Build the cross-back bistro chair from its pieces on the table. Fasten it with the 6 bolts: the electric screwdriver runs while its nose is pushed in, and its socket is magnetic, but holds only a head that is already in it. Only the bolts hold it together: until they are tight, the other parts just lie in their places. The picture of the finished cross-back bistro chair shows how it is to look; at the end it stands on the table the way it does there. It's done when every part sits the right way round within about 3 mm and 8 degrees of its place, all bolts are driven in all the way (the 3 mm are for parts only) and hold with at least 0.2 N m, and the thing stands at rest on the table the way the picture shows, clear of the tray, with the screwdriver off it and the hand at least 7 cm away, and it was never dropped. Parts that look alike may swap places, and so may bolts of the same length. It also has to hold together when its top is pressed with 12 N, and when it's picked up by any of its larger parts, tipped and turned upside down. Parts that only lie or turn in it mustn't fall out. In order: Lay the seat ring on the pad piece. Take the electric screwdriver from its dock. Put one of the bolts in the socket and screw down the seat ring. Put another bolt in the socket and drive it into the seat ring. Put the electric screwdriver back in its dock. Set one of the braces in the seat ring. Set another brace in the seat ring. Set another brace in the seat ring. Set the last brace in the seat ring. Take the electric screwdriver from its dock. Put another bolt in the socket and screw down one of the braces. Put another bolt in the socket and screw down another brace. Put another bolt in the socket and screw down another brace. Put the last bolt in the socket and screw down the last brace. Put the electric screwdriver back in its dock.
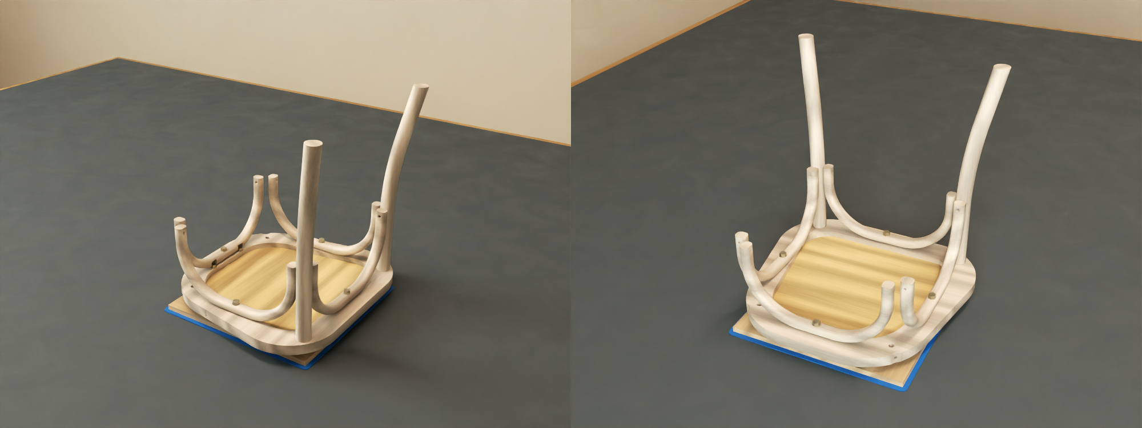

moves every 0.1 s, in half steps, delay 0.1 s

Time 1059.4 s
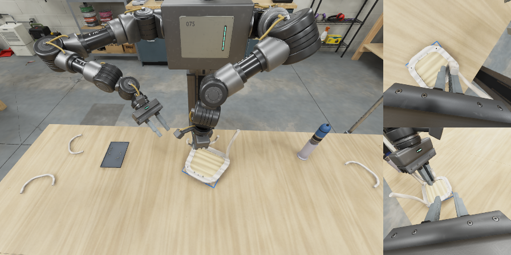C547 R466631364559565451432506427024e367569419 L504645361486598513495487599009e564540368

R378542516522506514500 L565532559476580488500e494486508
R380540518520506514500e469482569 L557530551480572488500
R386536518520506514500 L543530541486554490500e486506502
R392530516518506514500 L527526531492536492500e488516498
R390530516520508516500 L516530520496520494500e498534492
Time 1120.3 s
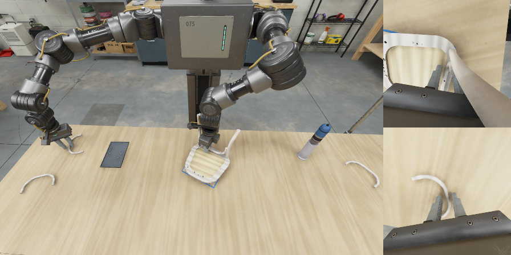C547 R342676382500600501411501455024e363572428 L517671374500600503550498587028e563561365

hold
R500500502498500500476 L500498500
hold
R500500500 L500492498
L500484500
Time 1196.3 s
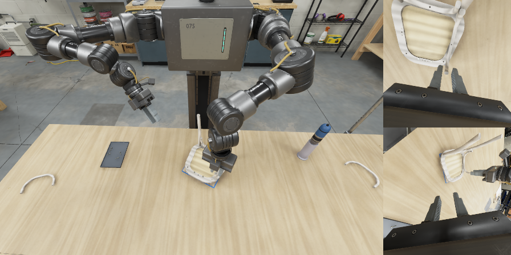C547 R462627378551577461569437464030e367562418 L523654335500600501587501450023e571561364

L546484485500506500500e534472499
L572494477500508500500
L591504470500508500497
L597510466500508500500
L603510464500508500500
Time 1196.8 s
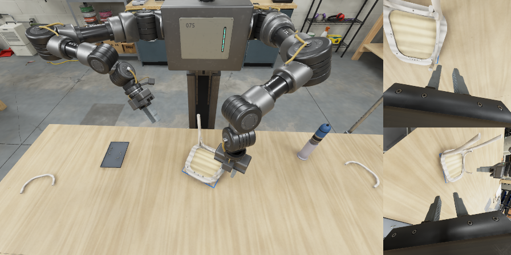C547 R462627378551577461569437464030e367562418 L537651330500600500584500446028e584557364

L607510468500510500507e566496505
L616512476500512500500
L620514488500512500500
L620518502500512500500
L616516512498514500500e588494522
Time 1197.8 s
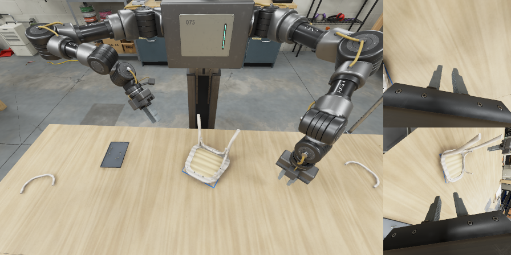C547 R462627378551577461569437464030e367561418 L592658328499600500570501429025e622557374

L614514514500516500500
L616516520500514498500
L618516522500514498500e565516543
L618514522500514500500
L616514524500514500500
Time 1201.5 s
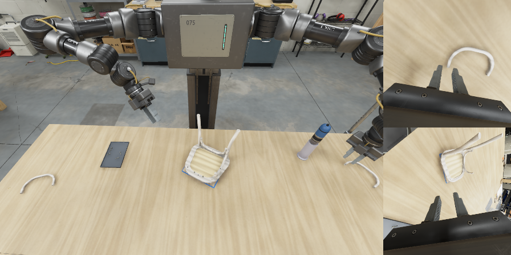C547 R462627378550577462568437463030e368555417 L672669356499600500546500411025e659565407

Re494536506
hold
hold
hold
hold
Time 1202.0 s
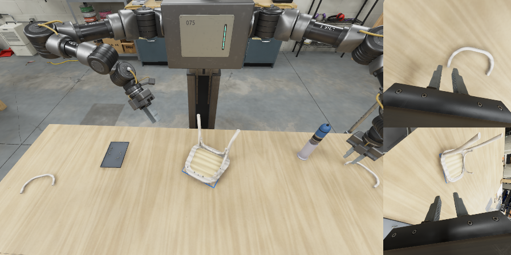C547 R462627378550577462568437463030e367560418 L672668356500600500546500411025e659565407

hold
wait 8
L500500500
L500508500
L502516498
L504526496500500498500e494524494
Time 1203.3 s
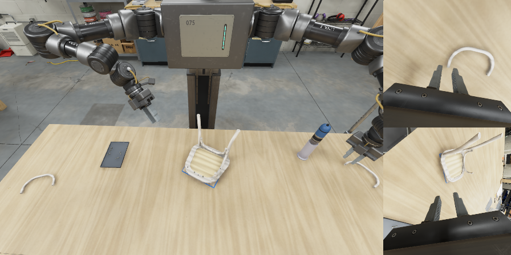C547 R462627378550577462568437463030e367560418 L672670356500600500546500411025e659566407

L506530494
L504530498
L502522498
L500516500
L500508500
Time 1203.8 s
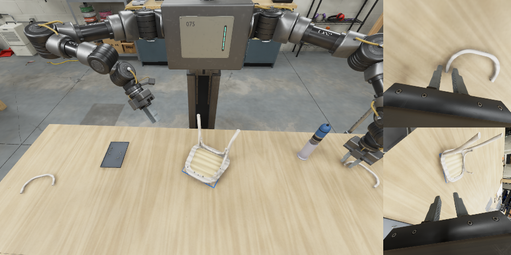C547 R462627378550577462568437463030e367560418 L673676356500600500546500411025e657571405

L500504500
hold
L500500500500500500476
hold
hold
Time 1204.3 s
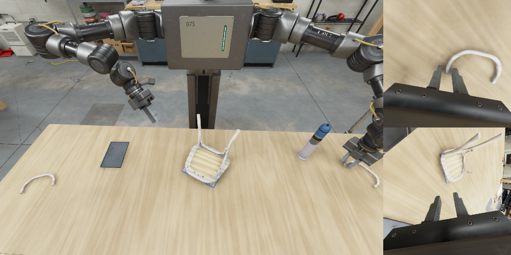C547 R462627378550577462568437463030e367560418 L673677356500600500546500411013e657572405

hold
hold
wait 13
Re506464494
hold
hold
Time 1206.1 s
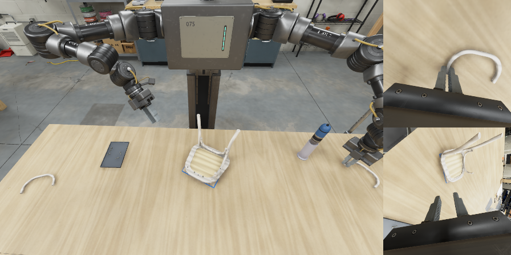C547 R462627378550577462568437463030e368556417 L673676355500600500546500411008e658572405

hold
hold
hold
R498500500500502500500e510454492
hold
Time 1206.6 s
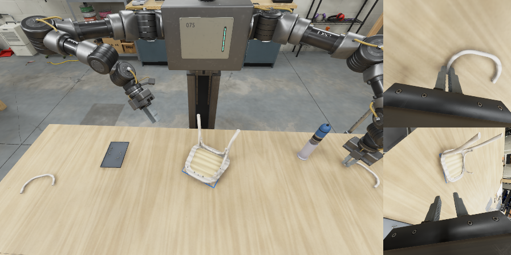C547 R462627378550577462568437463030e369553417 L673676355500600500546500411008e658572405

R498498498500502500500
hold
hold
hold
hold
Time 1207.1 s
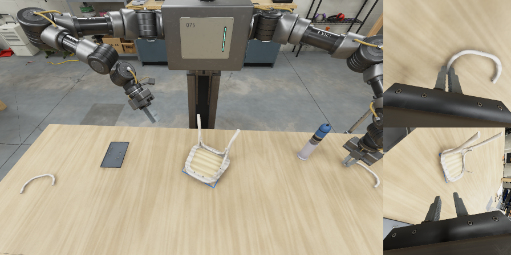C547 R462627378550577461568437462030e369550416 L673676355500600500546500411008e658572405

hold
hold
hold
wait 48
L500494500
L500486500
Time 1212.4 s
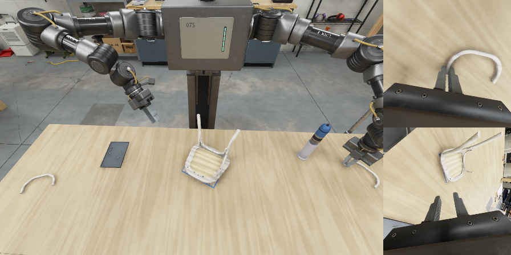C547 R462627378550577461568437462030e369550416 L673676355500600500546500411008e658572405

L498468498
L494448494502504502500
L490424488504510508500
L486404484506514512500
L480398482508518516500
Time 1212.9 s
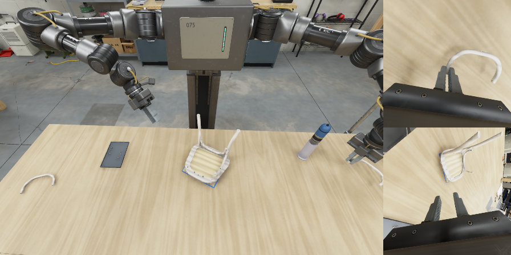C547 R462627378550577461568437462030e369550416 L672665354497600501542502409008e658565405

L472402481508520516500
L454418487508522518500
L432436493508524520500
R510496498498498500500e512482486 L410452498508524520500
R522492494498496502500e533452465 L396462500506524520500
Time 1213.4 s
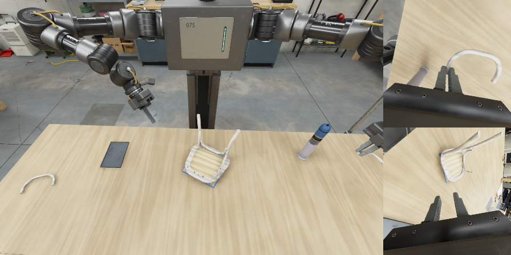C547 R462627378550577461568437462030e370549415 L661644351484598509524512404008e654556400

R538482487498498502500e559424441 L388466504506522522500
R556470479 L382470506506522524500e494480496
R577460471498502502500e583448424 L380470508504522524500e492474494
R591460466498502504500e592472418 L378468510504522522500
R599464460498504502500 L378464510502522524500
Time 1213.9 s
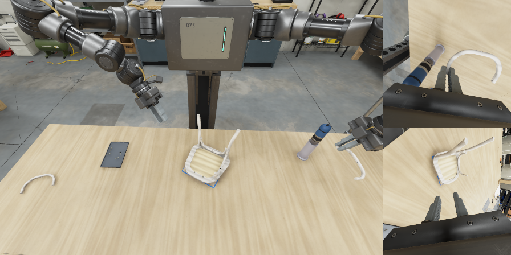C547 R475621373549577460569438464030e388535399 L634636352469594516502518402008e653550399

R603474456498504502500 L376470514502522524500
R603484460496504504500 L376474516500520524500e494498492
R601494464496504504500 L376482520500520524500
R601500464496504504500 L374484522499520526500
R599504456496504502500 L378486524499520526500
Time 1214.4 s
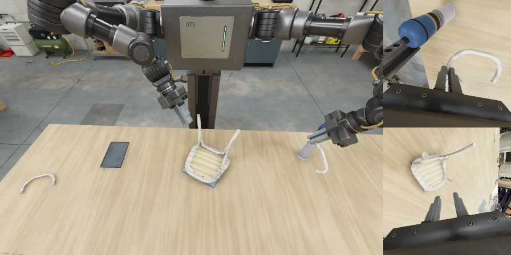C547 R500616364546578457570439463030e419527382 L604630355456587524481517403008e651551397

R605504454496504502500 L378482522497518526500
R603506456496504502500 L382484520498516524500
R603510460496502504500e616506484 L382484522497518526500
R601518460496502504500 L383488528495520532500
R593522462496502502500 L393490540493522536500
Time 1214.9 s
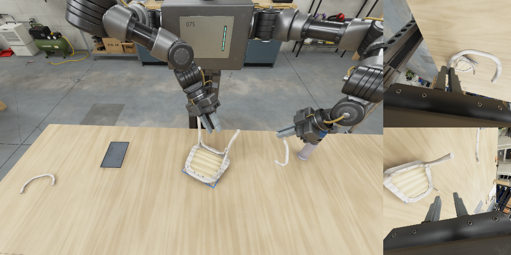C547 R525618353542578454570440463030e448528377 L575626361444577530463510408008e647557392

R585520468498502502500 L407490552491524540500e506536504
R566516477498502500500 L431492551493520536500
R548512485498502500500 L453494541495514528500
R528506491 L472496525496508518500
L486498512
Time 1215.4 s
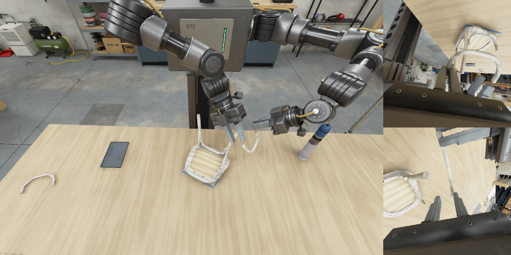C547 R543623347541578452570440462030e463534376 L557624371431562537448492415008e648564393

hold
hold
hold
hold
hold
hold
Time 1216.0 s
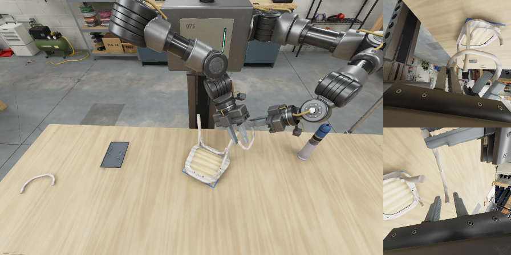C547 R543623346541577452570440462030e463534376 L556624372430561537448491415008e649564393

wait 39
R502504498
R504510496500498500500
R508518490
R512522486500498498500
R512524486500498498500
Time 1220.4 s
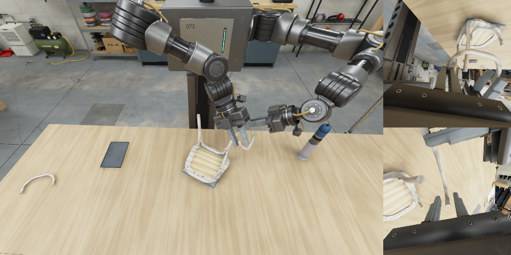C547 R545626345541577452570439463030e464537375 L556624372430561537448491415008e649564393

R510520486
R508516490
R506512494
R504508500
hold
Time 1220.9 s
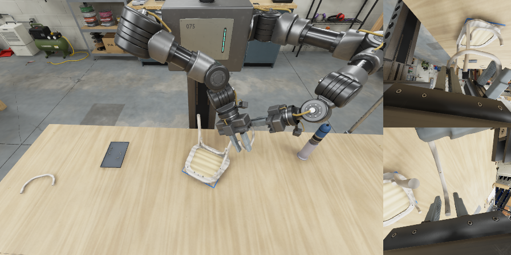C547 R547630343542577452570439463030e465541374 L556624372430561537448491415008e649564393

hold
R500498500500500500470
hold
hold
hold
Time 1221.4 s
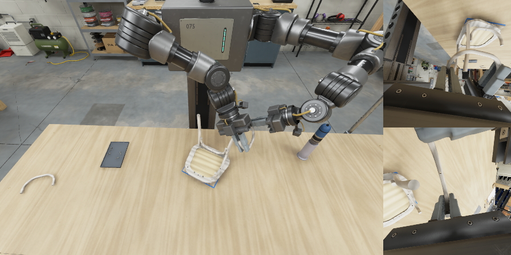C547 R547630343542577452570439463009e465541374 L556624372430561537448491415008e649564393

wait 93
L500500500500500500523
hold
hold
hold
hold
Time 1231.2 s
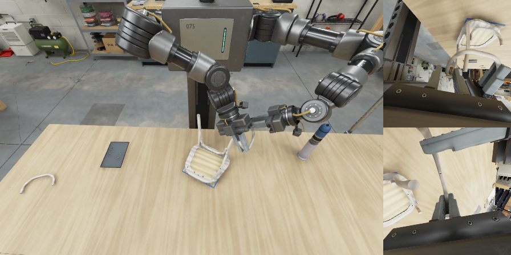C547 R547630343542577452570439463009e465541374 L556624372430561537448491415031e649564393

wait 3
L504496498
L512488494
R498500498 L516480490494504502500
R494498496502500502500 L514476486482512506500
R482492488504500506500 L504476488466522511500
R467484471506498510500 L492476494450532517500
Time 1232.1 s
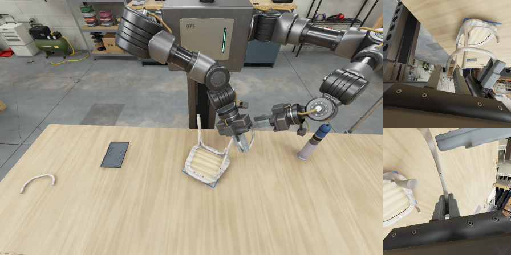C547 R546630342541578453571440463009e465540374 L559621370430562535444483419031e650561394

R447478457508498514500 L478478500434542519500
R429474449512498520500 L470480499422550520500
R417478452516500524500 L464480501418556518500e496476498
R409488462517500526500 L462480503416558516500
R404508480517500528500 L460480503416560514500
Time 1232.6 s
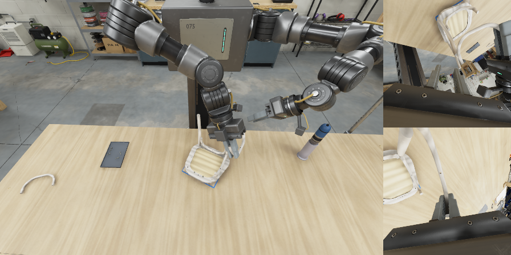C547 R531625332529587461579455459009e458534376 L553616369431569524427438471031e649556395

R400522498517500528500 L460478503416562512500
R402536518519502526500 L462478503418562508500e484470488
R405546534520502524500 L464478503418564504500
R417558548520502522500 L464478501420564502500
R427568561518502520500 L462480499418566498500
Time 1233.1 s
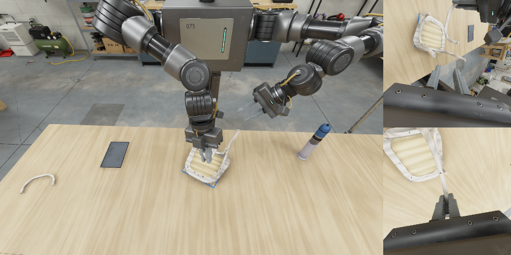C547 R508632334509596475586480454009e453533375 L544610370435575508439442554031e645550391

R435570563516504516500 L464480499420566494500e468466479
R441572563514502514500 L462480499420568492500
R449566557512502512500 L462480501422568488500
R461556547510502510500 L462482503424570485500
R475544534508502506500 L466480501426570483500e450456477
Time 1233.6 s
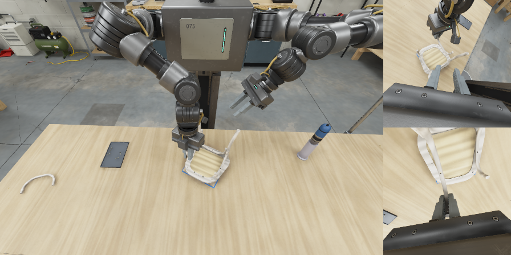C547 R493649349496599487587497450009e451541373 L535606370439579492484499599031e636542386

R488534518504500504500 L466480501430568481500
R496532508 L466480501432566477500
R500534504 L464480501431568473500
R500536502 L464480501431570471500
R498536500 L462478501431572467500e424444487
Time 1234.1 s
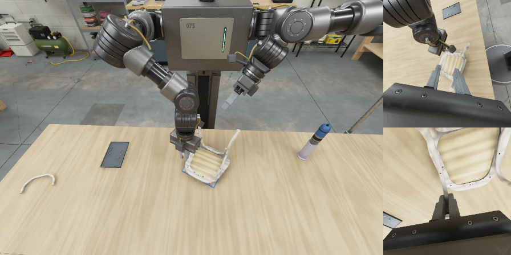C547 R490658352493599489587500450009e452547371 L526601370446581477544550575031e622531380

R498530502 L464478503437568465500
R498522504 L464478505441566463500
R498510502 L470482505451554469500
L480488504464538477500
L490494502480520488500
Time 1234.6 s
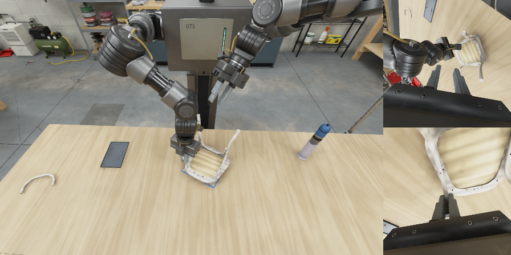C547 R490663352494599489587500450009e452551371 L518596371453581464584554512031e605520379

L498498500492510494500
R500500500
hold
hold
hold
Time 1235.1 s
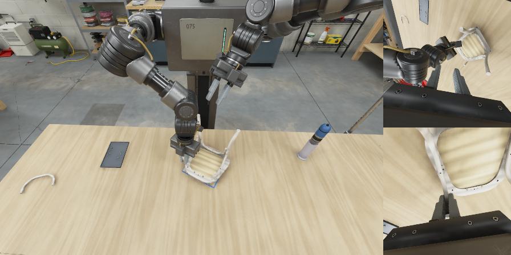C547 R490664352494599489587500450009e452551371 L517596371454580462586551503031e603519379

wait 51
R502502500
R504504498
R506508498
R506510498
R506510500
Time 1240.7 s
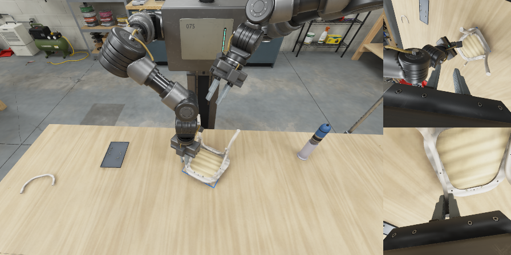C547 R491665352493599489587500450009e453553371 L517596371454580462586551503031e603519379

R504508500
R502506500e494514498
R500506500
hold
R500506500
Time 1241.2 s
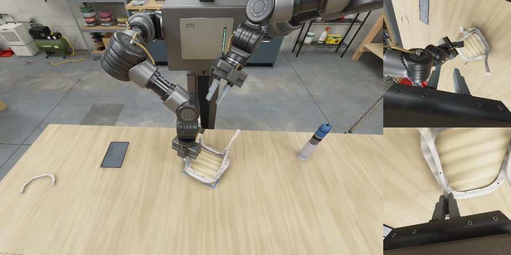C547 R491666352494599489587500450009e452555370 L517596371454580462586551503031e603519379

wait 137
R500502502500500500514
R500502502500500500504
hold
hold
hold
hold
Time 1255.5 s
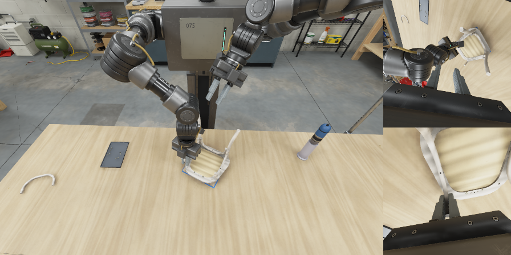C547 R491667352494599489587500450009e452555370 L517596371454580462586551503031e603519379

hold
hold
hold
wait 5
R500500500500500500509
hold
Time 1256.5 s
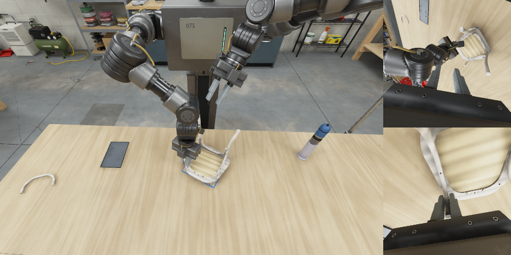C547 R491667352494599489587500450013e452556370 L517596371454580462586551503031e603519379

hold
hold
hold
R500496500
R500490500
R502482502
